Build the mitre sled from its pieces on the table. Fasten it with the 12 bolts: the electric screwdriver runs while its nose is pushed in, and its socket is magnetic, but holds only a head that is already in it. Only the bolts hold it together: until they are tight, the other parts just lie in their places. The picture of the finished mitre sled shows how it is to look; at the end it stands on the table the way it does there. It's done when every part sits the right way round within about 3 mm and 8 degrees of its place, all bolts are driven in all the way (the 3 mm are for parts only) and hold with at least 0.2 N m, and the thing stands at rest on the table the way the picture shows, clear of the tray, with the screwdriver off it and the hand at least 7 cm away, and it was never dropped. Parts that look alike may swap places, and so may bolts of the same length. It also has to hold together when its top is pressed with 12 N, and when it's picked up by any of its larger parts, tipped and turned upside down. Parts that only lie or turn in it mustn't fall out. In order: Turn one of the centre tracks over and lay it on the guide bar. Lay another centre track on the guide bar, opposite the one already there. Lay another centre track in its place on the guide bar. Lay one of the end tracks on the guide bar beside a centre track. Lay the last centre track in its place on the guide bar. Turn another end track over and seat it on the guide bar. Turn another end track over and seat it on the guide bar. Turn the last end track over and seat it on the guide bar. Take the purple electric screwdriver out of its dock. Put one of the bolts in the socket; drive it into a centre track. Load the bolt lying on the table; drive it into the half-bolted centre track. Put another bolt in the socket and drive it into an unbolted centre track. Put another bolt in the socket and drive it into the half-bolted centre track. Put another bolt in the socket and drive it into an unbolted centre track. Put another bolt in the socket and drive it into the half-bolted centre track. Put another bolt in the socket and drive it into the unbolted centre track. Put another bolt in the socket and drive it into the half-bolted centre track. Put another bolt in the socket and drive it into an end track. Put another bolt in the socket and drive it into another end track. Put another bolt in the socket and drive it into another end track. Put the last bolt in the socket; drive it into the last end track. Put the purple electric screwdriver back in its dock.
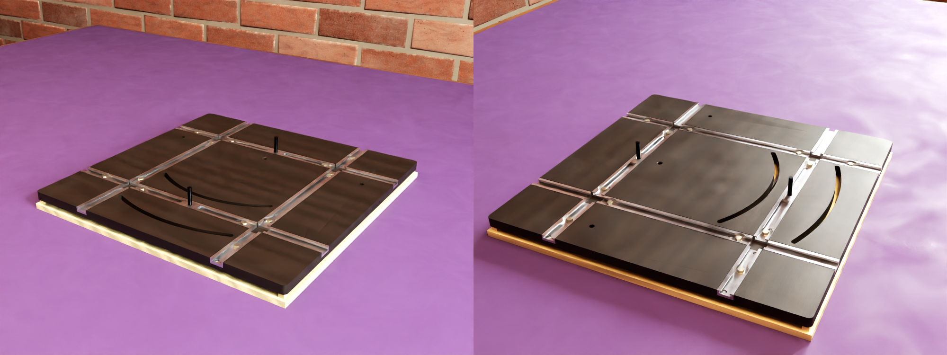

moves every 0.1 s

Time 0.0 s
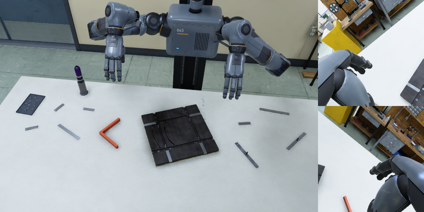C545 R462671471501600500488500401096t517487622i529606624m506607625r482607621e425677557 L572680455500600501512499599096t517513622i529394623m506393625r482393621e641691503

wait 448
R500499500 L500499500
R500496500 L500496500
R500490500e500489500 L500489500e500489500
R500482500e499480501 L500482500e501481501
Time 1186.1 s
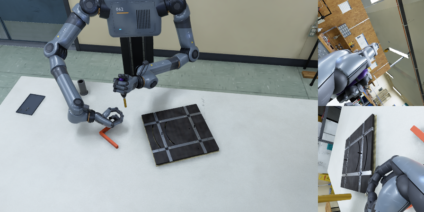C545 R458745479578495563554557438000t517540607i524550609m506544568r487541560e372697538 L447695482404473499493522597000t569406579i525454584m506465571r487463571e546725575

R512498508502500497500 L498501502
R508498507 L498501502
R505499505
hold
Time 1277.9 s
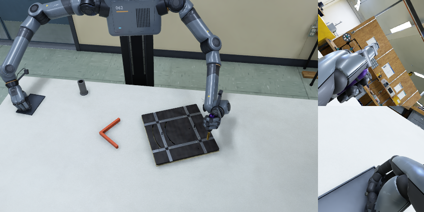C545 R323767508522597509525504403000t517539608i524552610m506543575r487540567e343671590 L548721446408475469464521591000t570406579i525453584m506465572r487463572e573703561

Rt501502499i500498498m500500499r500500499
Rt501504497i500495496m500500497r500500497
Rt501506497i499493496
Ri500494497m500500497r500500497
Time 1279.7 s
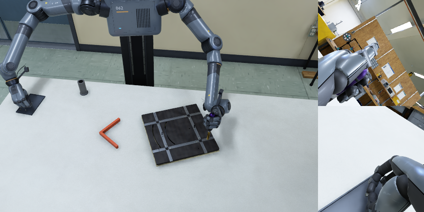C545 R327761507524596512524506403000t517540607i524551609m506544568r487541560e342666590 L548718446409474469464520591000t569406579i525454584m506465572r487463572e575702563

R532491493508501493500 L494475503
R539493491510501492500e498488485 L487475505501501499500r500499497
R544495489511502491500 L480478507500502500500
R547495487511502490500 L474481509500503500500
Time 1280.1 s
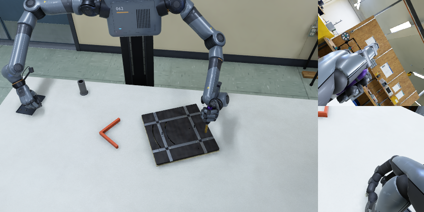C545 R344758504536590525523517404000t517540607i524551609m506544568r487541560e342661584 L543708448408474470465519592000t569406579i525454584m506465571r487464571e579701569

R548495488511502490500 L468483511499503500500
R548496488511502490500 L463487514499504500500
R547496488511502490500 L459489515499504500500
R546496487511502490500 L459491515499504500500
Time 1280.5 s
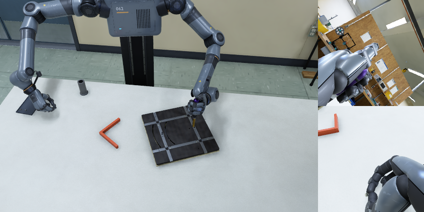C545 R366755499550578538524530408000t517540607i524551609m506544568r487541560e342666578 L527702454407473475469520593000t569406579i525454584m506465571r487464571e579703573

R546496486511502490500e505516482 L459492514499504500500
R546496486510502490500 L458491514499505499500
R546496486510502490500 L456491514500505499500
R547496488510501489500 L456492514500504500500
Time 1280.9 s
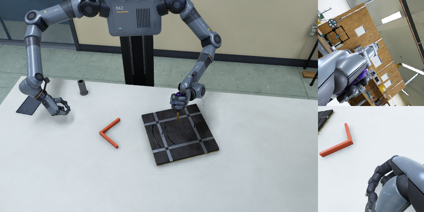C545 R387753493562562548527541413000t517540607i524551609m506544568r487541560e345674570 L508699460405473482476520595000t569406579i525454584m506465571r487464571e575707575

R547495489510501489500 L457492514499504500500
R548495489510500490500t502503499 L457493515499504500500
R547495488510500490500 L458493515499504500500
R547495487510500489500e516519477 L457493515499504499500
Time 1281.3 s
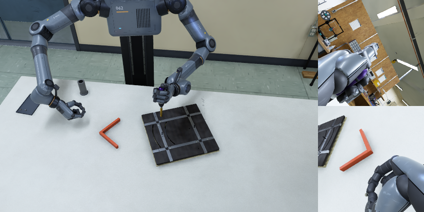C545 R408750488570543557534549420000t517540607i524551609m506544568r487541560e350684562 L489695467405472488481521596000t569406579i525454584m506465571r487464571e568713576

R546497488510500489500 L457493515500505499500
R546498490509500489500 L459494515500505500500
R548497491509500489500 L459494516499504500500
R550496490510500490500 L460494516499503500500
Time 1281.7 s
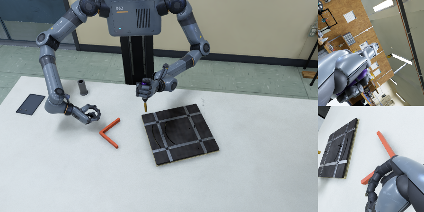C545 R429748483576521562544554428000t517540607i524551609m506544568r487541560e360693552 L470693474404472494488522597000t569406579i525454584m506465571r487464571e560718575

R549496489510500490500 L462496514500503500500
R546496491509501490500 L464499513500503500500
R542497494508501491500 L467501511499503499500
R536497497506500493500e519508488 L473503510
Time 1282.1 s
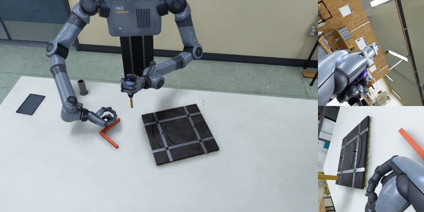C545 R450746479577500563552557436000t517540607i524551609m506544568r487541560e371701544 L454692480404471499492523597000t569406579i525454584m506465571r487464571e551722575

R531496501505500495500 L478504508
R522496504503500497500 L485505506
R515496506 L491505504
R508498505 L496504502
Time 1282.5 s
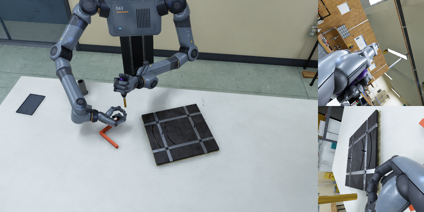C545 R460744480577493564556557439000t517540607i524551609m506544568r487541560e375703542 L447695483404471499492523597000t569406579i525454584m506465571r487464571e545724576

R504499504
R502499502 L500501500
hold
hold
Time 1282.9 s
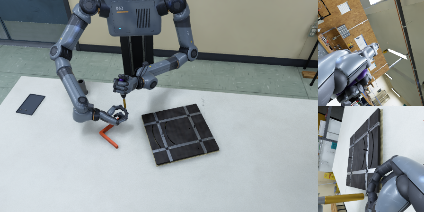C545 R462744481577493563555557439000t517540607i524551609m506544568r487541560e375703542 L447695483404472499492523597000t569406579i525454584m506465571r487464571e545724576

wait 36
L500500500
L500501499
L501501499
L501501499
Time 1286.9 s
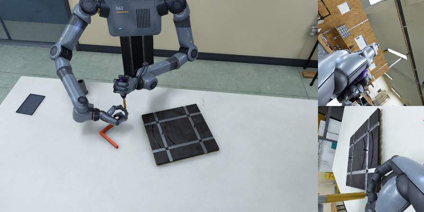C545 R461744481577493563555557439000t517540607i524551609m506544568r487541560e375703542 L447696482404472499492523597000t569406579i525454584m506465571r487464571e545724575

hold
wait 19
L500500500
L500501501
L500501501
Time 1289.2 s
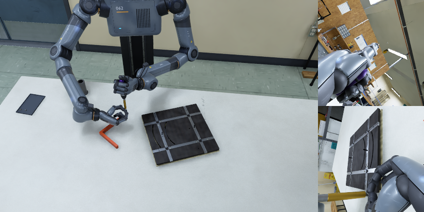C545 R461744481577493563555557439000t517540607i524551609m506544568r487541560e375703542 L447697482404472499492523597000t569406579i525454584m506465571r487464571e545724575

hold
L500500500
L500500501
hold
L499500501
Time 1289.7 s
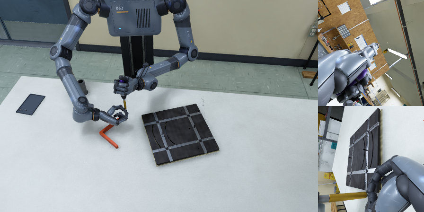C545 R461744481577493563555557439000t517540607i524551609m506544568r487541560e375703542 L447697482404472499492523597000t569406579i525454584m506465571r487464571e545724575

L498500500
R500500500 L498500499
L500500498
L502499499500501500500
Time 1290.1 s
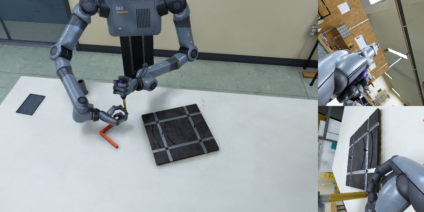C545 R461744481577493563555557439000t517540607i524551609m506544568r487541560e375703542 L446697482404472499493523597000t569406579i525454584m506465571r487464571e545724575

hold
L502500501
L501500502
L500500502
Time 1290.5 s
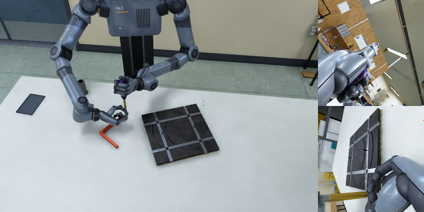C545 R462744481577493563555557439000t517540607i524551609m506544568r487541560e375703542 L447697482404471500493523597000t569406579i525454584m506465571r487463571e546724575

L499500501
hold
L499500500
hold
L500499500
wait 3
L500500500
hold
hold
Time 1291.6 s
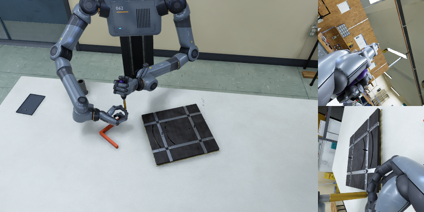C545 R461744481577493563555557439000t517540607i524551609m506544568r487541560e375703542 L447697482404472500493523597000t569406579i525454584m506465571r487463571e546724574

hold
Le508495496
hold
hold
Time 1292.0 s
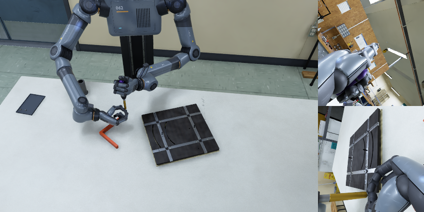C545 R461744481577493563555557439000t517540607i524551609m506544568r487541560e375702542 L447697482404472500493523597000t569406579i525454584m506465571r487463571e548723573

hold
L500499501
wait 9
Rt503503498
hold
hold
hold
hold
hold
R500500501500503500500
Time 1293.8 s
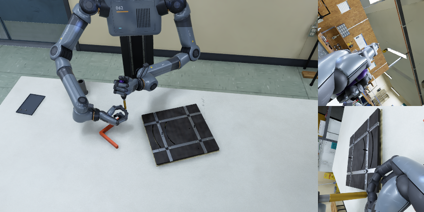C545 R461744481577493563555557439000t517540607i524551609m506544568r487541560e375702542 L447697482404472500493523597000t569406579i525454584m506465571r487463571e548723573

R499500501500507500500
R498499502500510500500
R499499502500513500500
R499500502500515500500
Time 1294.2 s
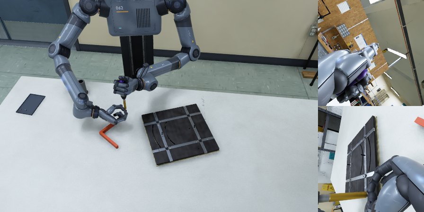C545 R461744481585493552546557432000t517540607i524551609m506544568r487541560e370703549 L447697482404471500493523597000t569406579i525454584m506465571r487463571e548723573

R499500502500516500500
R499500502500517500500t502504498
R500499502500517500500 L500499500
R500499503500517500500
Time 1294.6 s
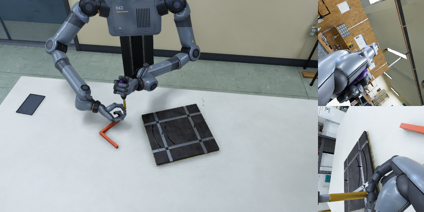C545 R461744481596493529527557423000t517540607i524551609m506544568r487541560e364703558 L447697482404471500493523597000t569406579i525454584m506465571r487463571e548723573

R500500503500516500500e487493513
R500500502500516500500
R500500502500517500500
R502499502500517499500
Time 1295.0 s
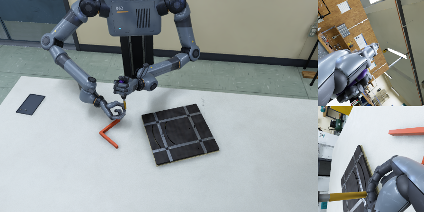C545 R461744480600494504507557418000t517540607i524551609m506544568r487541560e358698562 L447697482404471500493523597000t569406579i525454584m506465571r487463571e548723573

R502499502500517499500e489461466
R499499501500517499500e496466467 L500500500
R497501501500517500500
R499500501500517501500
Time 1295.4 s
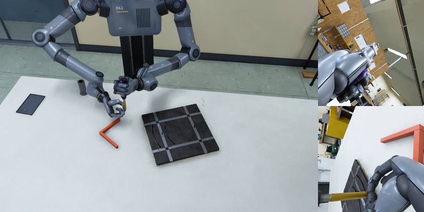C545 R461744480597492479487557419000t517540607i524551609m506544568r487541560e356685550 L447697482404471500493523597000t569406579i525454584m506465571r487464571e548723573

R500500502500517501500
R501499502500516500500
R501500502500515500500 L501500500
R501500502500513500500
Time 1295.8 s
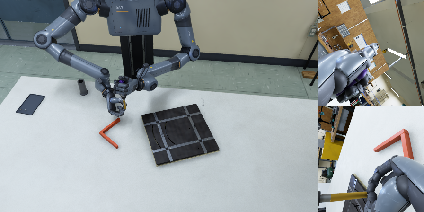C545 R461744480589493455467557425000t518540607i524551609m506544568r487541560e358688549 L447697482404471500493523597000t569406579i525454584m506465571r487464571e548723573

R501500501500511500500
R501500501500507500500
L500500500
R500499500
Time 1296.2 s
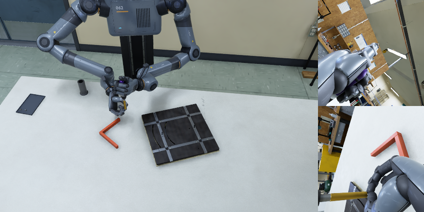C545 R461744480584494446458557429000t518540607i524551609m506544568r487541560e360691549 L447697482404471500493523597000t569406579i525454584m506465571r487464571e548723573

hold
R500499500
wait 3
Rt501503498
hold
hold
Rt501503499
Rt501501499i500499499
Rt500499500i500501500
hold
Rt500498500i500502500
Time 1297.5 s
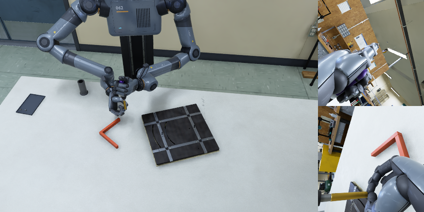C545 R461744480584493446459557429000t517539607i524551609m506544568r487541560e360691549 L447698482404471500493523597000t569406579i525454584m506465571r487464571e548723573

Rt500497500i500503500
Rt500494501i500506500
Rt501493500i501508500m500500503r500499503
Rt500496500i500506500m500500505r500499505
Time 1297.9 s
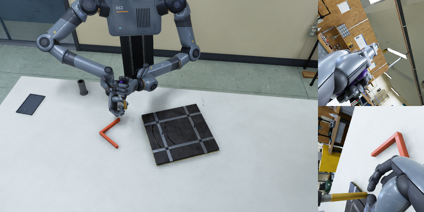C545 R461744480584493446459557429000t517534608i525557609m506543569r487541560e360691549 L447698482404471500493523597000t569406579i525454584m506465571r487464571e548722573

Rt500499500i500503500m500500505r500499505
Rm500500504r500500504
L500498501
L500496501
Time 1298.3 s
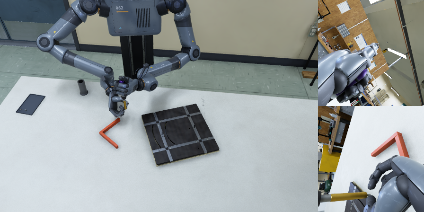C545 R461744480584493446459557429002t517533608i525560609m506543574r487540566e360691549 L447697482404471500493523597000t569406579i525454584m506465571r487464571e548722573

L500494500
L500492500
R500500500 L500492501
L500494501
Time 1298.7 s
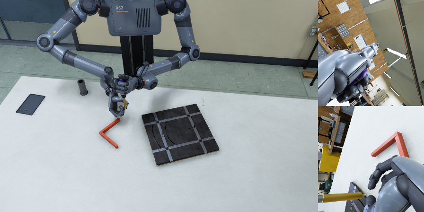C545 R461744480584493446459557429002t517533608i525560609m506543574r487540566e360691549 L447695482404471500493523597000t569406579i525454584m506465571r487464571e547723573

L500496500
hold
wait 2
L500499501
hold
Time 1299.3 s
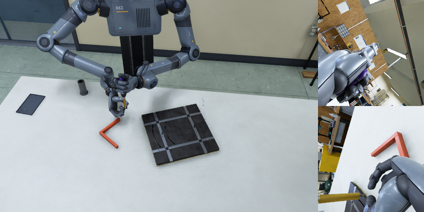C545 R461744480584493446459557429002t517533608i525560609m506543574r487540566e360691549 L447694482404471500493523597000t569406579i525454584m506465571r487464571e547723574

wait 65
L501499499
L503499497500499499500
R498500501 L504500495
R496501503 L504500495500499500500
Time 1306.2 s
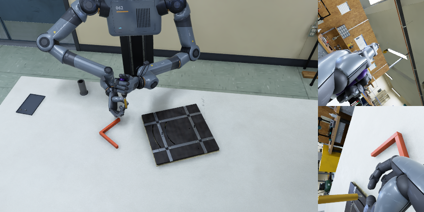C545 R461744480584493446459557429002t517533608i525560609m506543574r487540566e360691549 L448694481404472499492523597000t569406579i525454584m506465571r487464571e548723573

R490502505501499500500 L506499493500498500500
R483502507501498502500 L508499491
R474502508502496505500e484476506 L510499488500498499500
R466504509503495507500 L512499486500497499500
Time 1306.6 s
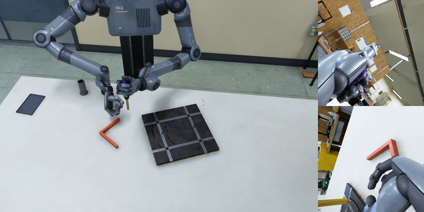C545 R453745483586498449459557429002t517533608i525560609m506543574r487540566e355685552 L451694477404472497490523597000t569406579i525454584m506465571r487464571e548722572

R460504508504493509500 L513501485500497500500
R455503507505490512500 L515501483500497500500
R453502507505489514500 L516502481500496499500
R452503508505489514500 L516502481500496499500
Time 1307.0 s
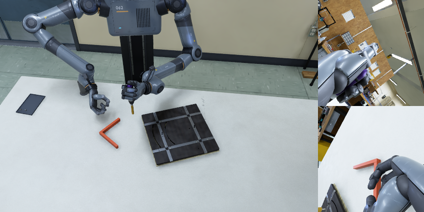C545 R434747487591516461459555427002t517533608i525560609m506543574r487540566e347666557 L458694469404472492485523596000t569406579i525454584m506465571r487464571e550720569

R451503507504489514500 L516503481500497500500
R449502506503489515500 L516502481500497500500
R450502505502489515500 L516504480500496499500
R452501505502489515500 L516505480500496499500
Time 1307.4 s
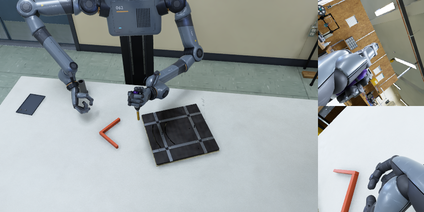C545 R412749490590538477459549423002t517533608i525560609m506543574r487540566e344651564 L465696460405472487480523595000t569406579i525454584m506465571r487464571e551719565

R453502505501489515500 L516506480500496500500
R452503505500490515500 L516506479500496500500
R451503507500492515500 L516506480501496499500
R451502507500493515500 L516506481501496499500
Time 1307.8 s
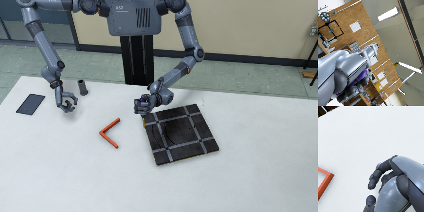C545 R391751493581558490461541418002t517533608i525560609m506543574r487540566e344642569 L472699450406472482475523594000t569406579i525454584m506465571r487464571e551717560

R452502506499495515500 L515506481500496500500
R453503506498497514500 L514507482500496500500
R465503505499498511500 L510505487
R479501503499499506500 L506503493
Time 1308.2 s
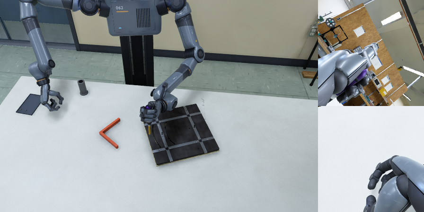C545 R372753496568573494458532415002t517533608i525560609m506543574r487540566e344638572 L478702443407471477470522593000t569406579i525454584m506465571r487464571e551715556

R488500503499500504500 L503501496500499499500
R490500503499500503500 L503501497
R490500502500500503500 L503500497500499500500
R490500502500500503500 L503501496
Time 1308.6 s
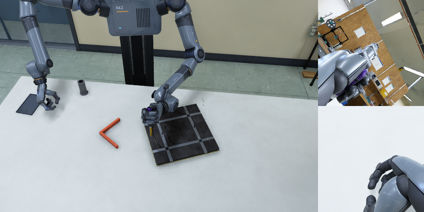C545 R367753497564576494457529415002t517533608i525560609m506543574r487540566e344637573 L479703441407472476469522592000t569406579i525454584m506465571r487464571e551714555

R490500501499500503500 L503501496500499499500
R489501501499500503500 L503500496
R489501502500500503500 L503500497
R490500503500500503500 L503501497500499500500
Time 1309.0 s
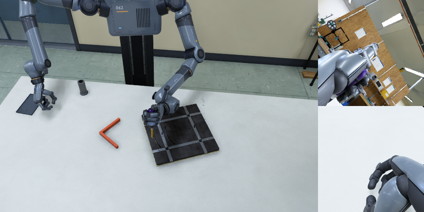C545 R362753497561579493456526414002t517533608i525560609m506543574r487540566e345636573 L481703439407472475468523592000t569406579i525454584m506465571r487464571e551713554

R490500502500500503500e502496497 L503502497
R490501502499500503500 L502501497e500500498
R491501502499500504500e503498497 L502501497
R491501503500500504500 L503502497500499499500e501504499
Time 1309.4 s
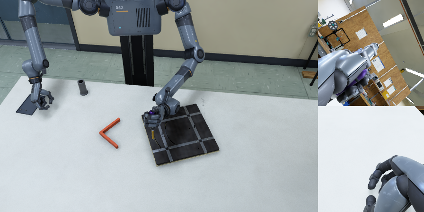C545 R357754499557582493455524414002t517533608i525560609m506543574r487540566e344636573 L482705437408472474468522592000t569406579i525454584m506465571r487464571e550712553

R490499501500500504500e503497497 L503498497
R490502503500500503500e503498496 L503503497e501504499
R490500501499500504500e503497496 L503499497500499500500
R490502503500500503500e503499496 L503504497e501505499
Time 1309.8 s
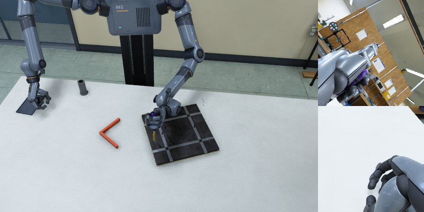C545 R353755499553584492454521414002t517533608i525560609m506543574r487540566e344635573 L483706436408472473466522591000t569406579i525454584m506465571r487464571e550711552

R489500501500500504500e503499498 L502499497
R481502504499500506500 L504505495500499499500e502505497
R467501505498500511500e503499500 L507505492500498499500
R463503508499499512500 L507511492e499502494
